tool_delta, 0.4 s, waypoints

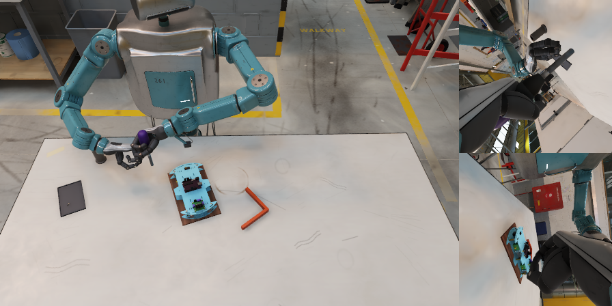R -373 1027 778, 44 75 -49, 89 -29 36, 0, tips 18 41 106, 19 54 107, 7 45 63. L -332 871 711, -47 16 -87, 86 -14 -49, 0, tips 36 -63 103, 20 -35 71, 6 -34 70. Base. Camera 1148, -1 77 64, 100 1 0

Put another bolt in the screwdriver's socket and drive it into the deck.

R494535507502454477500t500504498i501495497m500500500 L500500500500501500500t498497499i503488484m500491487
